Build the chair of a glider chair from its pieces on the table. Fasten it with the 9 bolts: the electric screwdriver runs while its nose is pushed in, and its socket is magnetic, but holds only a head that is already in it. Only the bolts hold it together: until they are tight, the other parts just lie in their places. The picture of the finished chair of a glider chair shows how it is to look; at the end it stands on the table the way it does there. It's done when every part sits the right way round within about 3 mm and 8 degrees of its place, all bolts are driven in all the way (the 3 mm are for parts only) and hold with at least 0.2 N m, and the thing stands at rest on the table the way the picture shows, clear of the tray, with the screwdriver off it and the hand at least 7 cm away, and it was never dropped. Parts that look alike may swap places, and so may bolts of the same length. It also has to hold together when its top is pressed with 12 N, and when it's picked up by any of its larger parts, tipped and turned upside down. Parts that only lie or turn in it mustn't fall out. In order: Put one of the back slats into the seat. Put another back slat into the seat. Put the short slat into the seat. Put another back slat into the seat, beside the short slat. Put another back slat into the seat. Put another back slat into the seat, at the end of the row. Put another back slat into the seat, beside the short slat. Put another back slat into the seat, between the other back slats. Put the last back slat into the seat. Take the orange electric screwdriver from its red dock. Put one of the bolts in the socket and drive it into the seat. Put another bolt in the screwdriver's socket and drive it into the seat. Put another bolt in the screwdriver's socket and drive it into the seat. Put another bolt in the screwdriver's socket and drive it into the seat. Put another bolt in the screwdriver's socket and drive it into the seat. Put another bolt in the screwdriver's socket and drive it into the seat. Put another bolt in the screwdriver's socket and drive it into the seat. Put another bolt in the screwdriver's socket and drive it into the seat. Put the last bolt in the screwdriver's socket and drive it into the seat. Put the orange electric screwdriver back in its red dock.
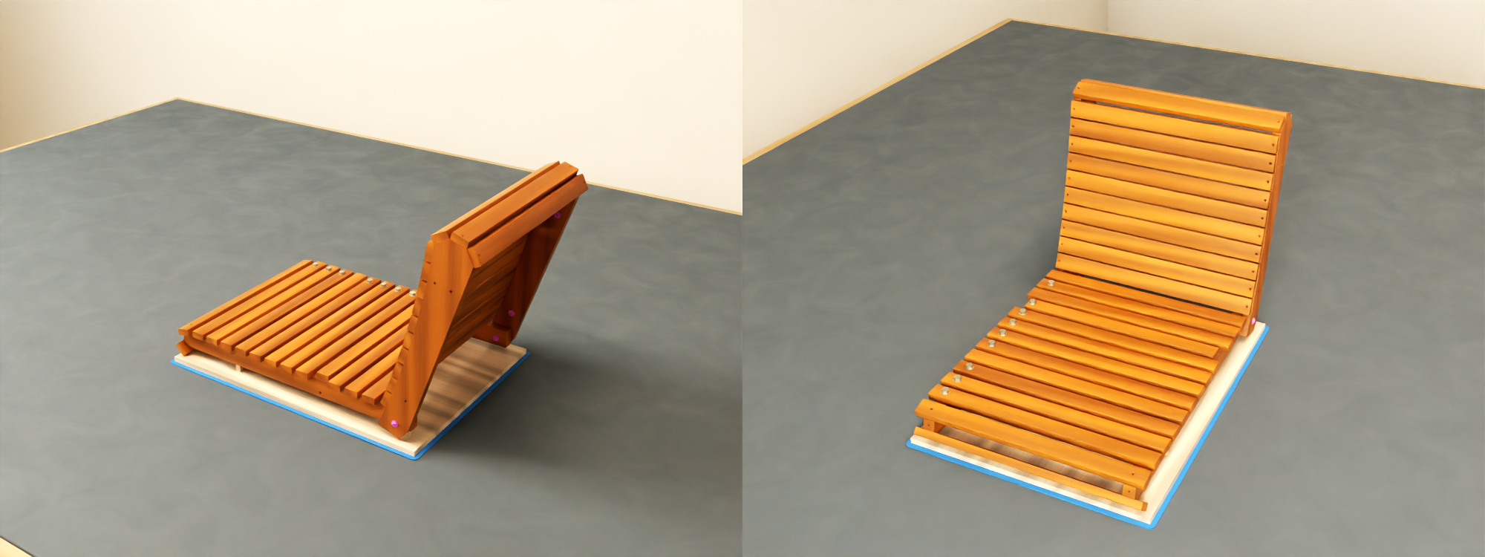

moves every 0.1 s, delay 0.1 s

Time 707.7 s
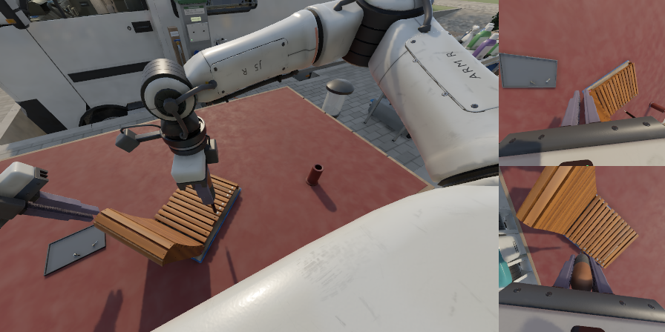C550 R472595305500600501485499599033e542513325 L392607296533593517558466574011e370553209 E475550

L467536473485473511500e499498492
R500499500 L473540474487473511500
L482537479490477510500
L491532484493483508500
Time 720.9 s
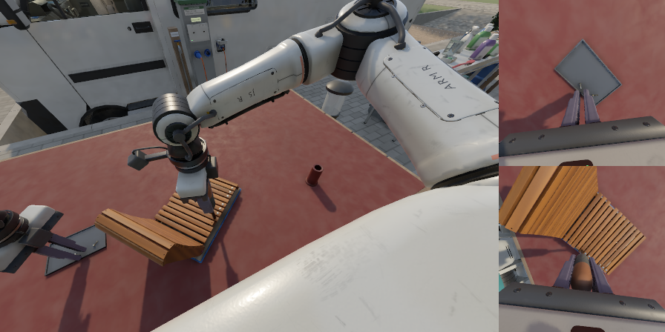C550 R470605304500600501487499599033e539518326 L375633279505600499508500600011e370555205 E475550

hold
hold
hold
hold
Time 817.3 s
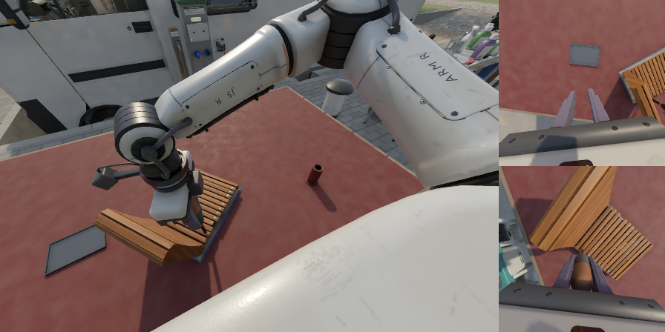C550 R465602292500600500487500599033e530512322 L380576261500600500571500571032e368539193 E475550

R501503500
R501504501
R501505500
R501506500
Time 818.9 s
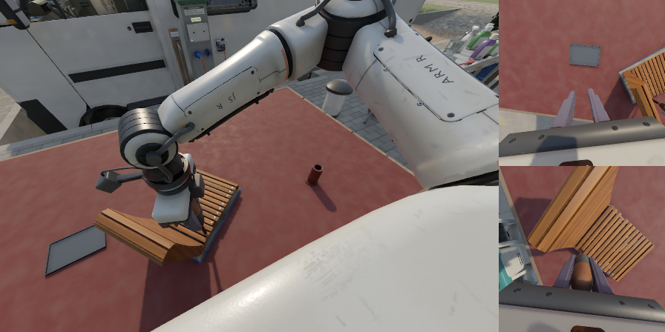C550 R465604292499600501487499599033e530513322 L380576262500600500571500571032e368539194 E475550

R501504500
hold
hold
R501504500
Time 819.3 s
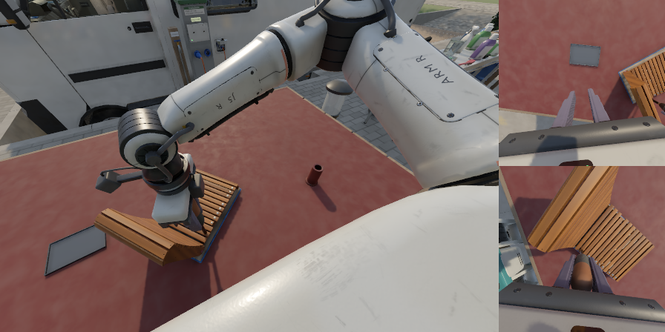C550 R465604292499600501487499599033e529513322 L380576262500600500571500571032e368539194 E475550

hold
R501505500
hold
hold
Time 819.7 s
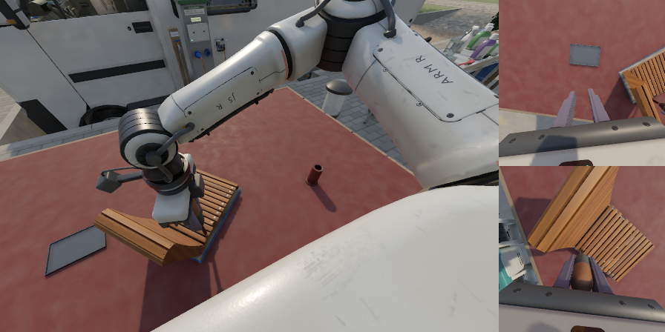C550 R465604292499600501487499599033e529513322 L380576262500600500571500571032e368539194 E475550

hold
hold
hold
hold
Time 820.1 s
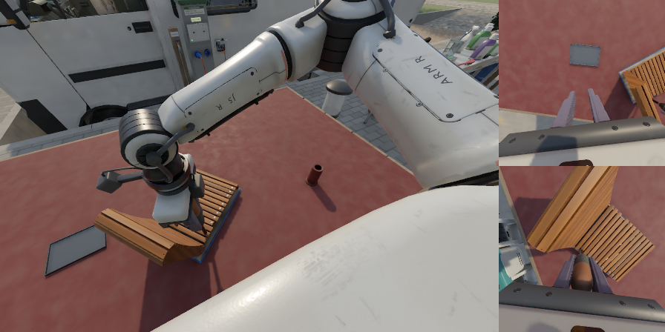C550 R465604292499600500487499599033e529513322 L380576262500600500571500571032e368539194 E475550

hold
hold
hold
hold
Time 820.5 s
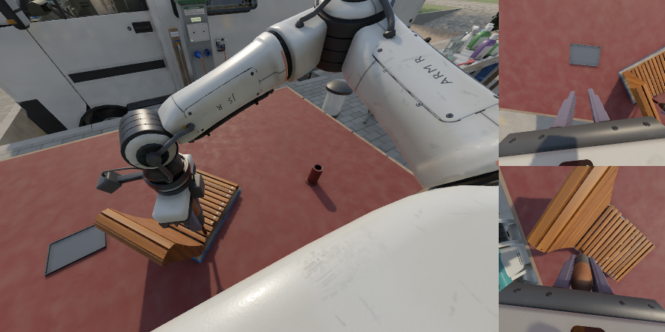C550 R465604292499600500487499599033e529513322 L380576262500600500571500571032e368539194 E475550

hold
hold
R501504500
R501505500
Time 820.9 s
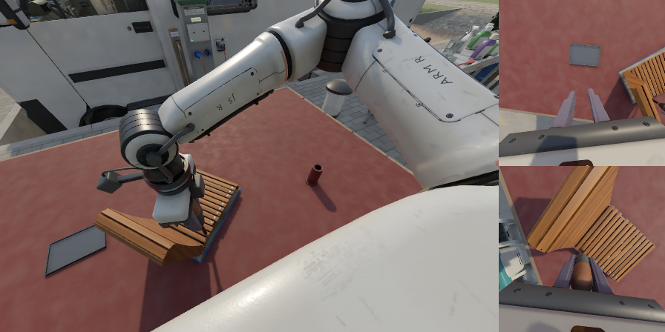C550 R465604292499600500487499599033e529513322 L380576262500600500571500571032e368539194 E475550

R501506500
hold
hold
R501505500
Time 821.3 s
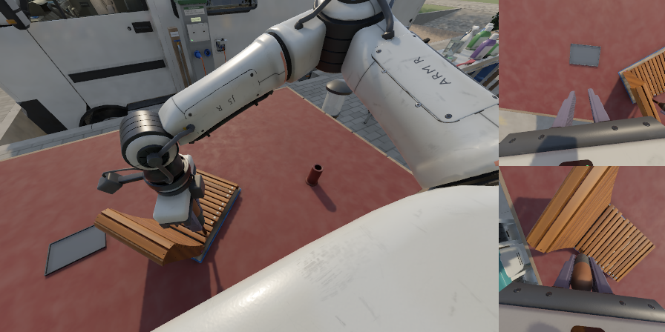C550 R465604292499600501487499599033e529513322 L380576262500600500571500571032e368539194 E475550

hold
hold
hold
hold
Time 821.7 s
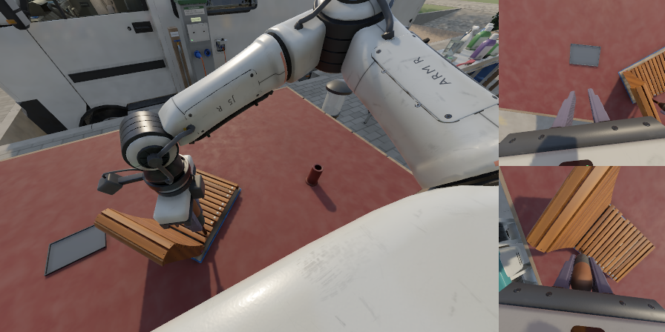C550 R465605292499600501486499599033e529513322 L380576262500600500571500571032e368539194 E475550

hold
hold
hold
hold
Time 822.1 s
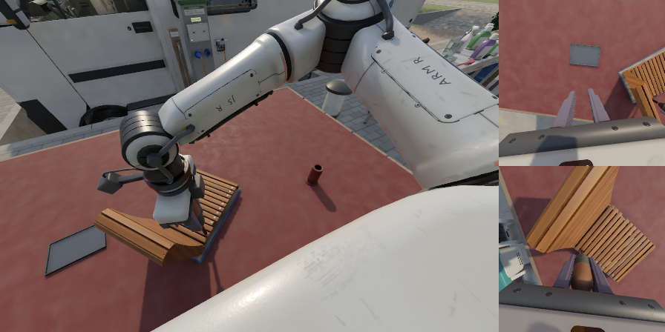C550 R465605292499600501487499599033e529513322 L380576262500600500571500571032e368539194 E475550

hold
hold
hold
hold
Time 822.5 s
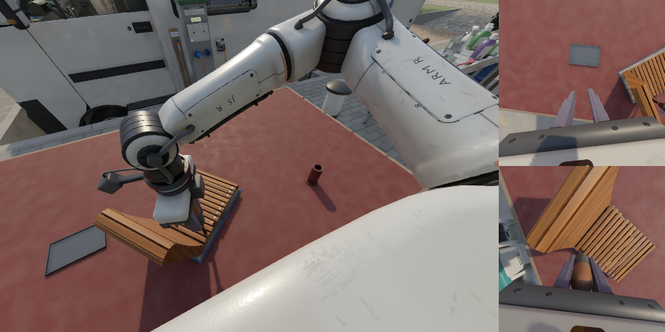C550 R465605292499600501487499599033e529513322 L380576262500600500571500571032e368539194 E475550

hold
hold
hold
hold
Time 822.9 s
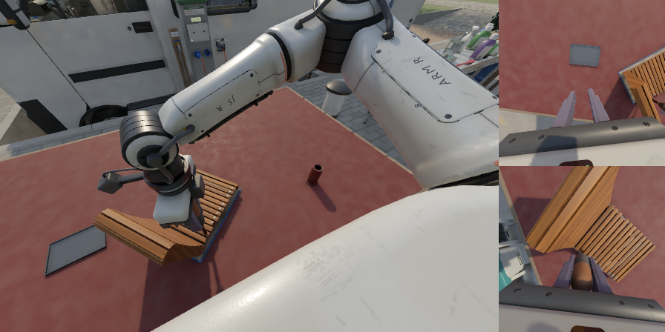C550 R465605292499600501487499599033e529513322 L380576262500600500571500571032e368539194 E475550

hold
hold
hold
hold
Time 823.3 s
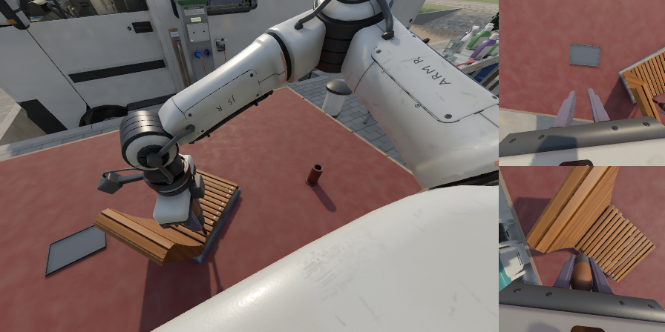C550 R465605292499600501487499599033e529513322 L380576262500600500571500571032e368539194 E475550

hold
hold
hold
hold
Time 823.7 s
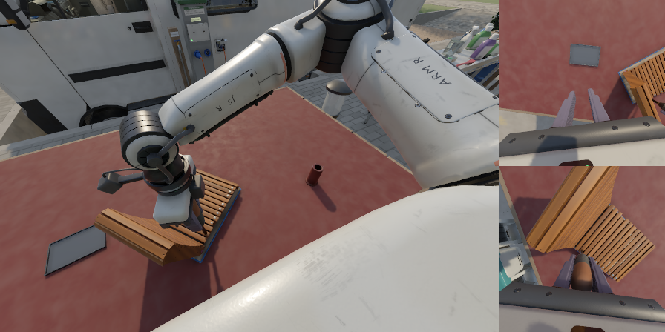C550 R465605292499600501487499599033e529513322 L380576262500600500571500571032e368539194 E475550

hold
hold
hold
hold
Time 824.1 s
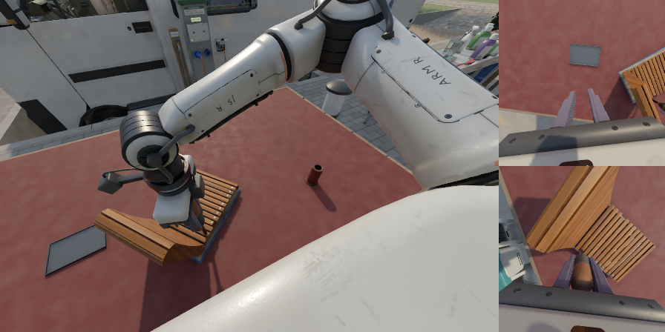C550 R465605292499600501487499599033e529513322 L380576262500600500571500571032e368539194 E475550

hold
hold
hold
hold
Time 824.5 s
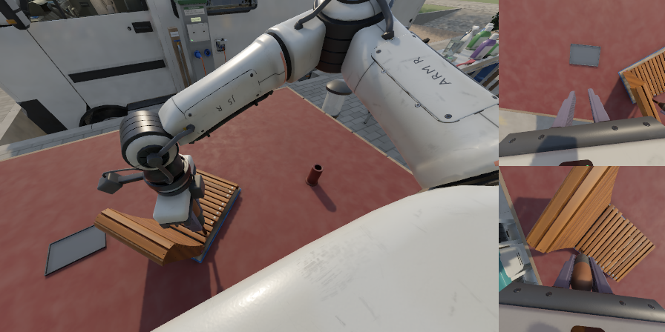C550 R465605292499600501487499599033e529513322 L380576262500600500571500571032e368539194 E475550

hold
hold
hold
hold
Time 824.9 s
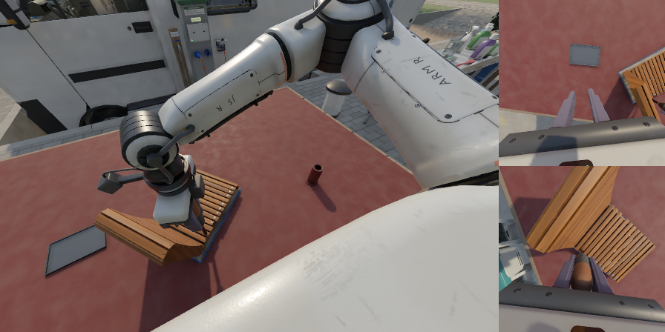C550 R465605292499600501487499599033e529513322 L380576262500600500571500571032e368539194 E475550

hold
hold
hold
hold
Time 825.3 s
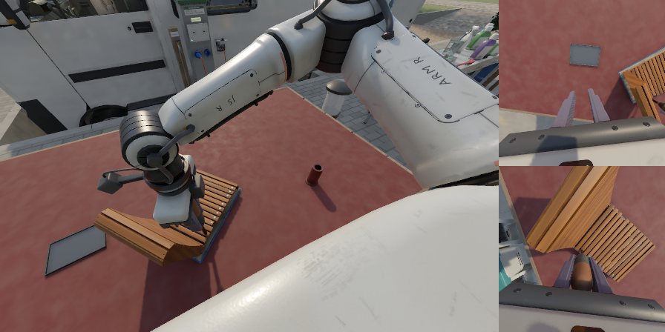C550 R465605292499600501487499599033e529513322 L380576262500600500571500571032e368539194 E475550

hold
hold
R501501500
R500497499
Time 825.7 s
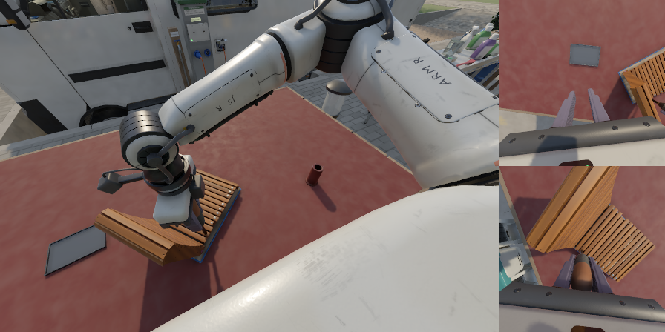C550 R465605292499600501487499599033e529513322 L380576262500600500571500571032e368539194 E475550

R500496499
R500497500
R500493500
R501487500500501500500
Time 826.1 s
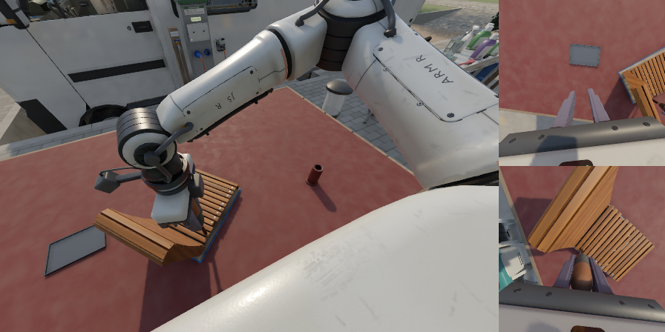C550 R465603292500600501487499599033e529513322 L380576261500600500571500571032e368539193 E475550

R504482504500506500500
R508480509500511500500
R513477517500518500500
R519477522500524500500
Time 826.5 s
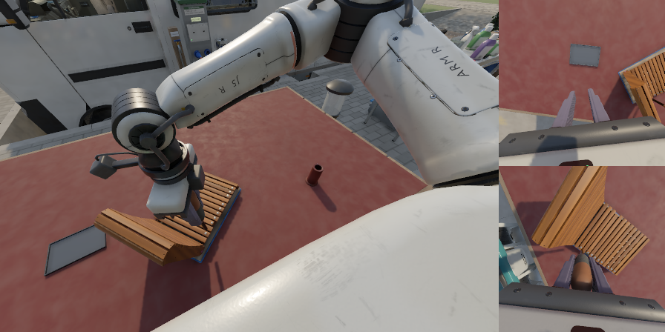C550 R467597294500600501495499600033e533509322 L380576262500600500571500571032e368539194 E475550

R522479524500525500500e531486501
R523483523500523499500
R517487517500517499500
R510492510500511500500
